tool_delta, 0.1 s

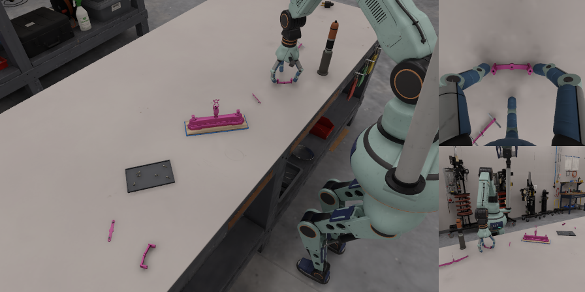R 270 815 1183, 0 100 0, -89 0 45, 84, tips 0 -50 147, 43 25 147, -43 25 147. Base. Camera 836, 0 73 69, 100 1 0

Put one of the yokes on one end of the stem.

R500500500500500500488t500505499i494496499m506496499 B500500500
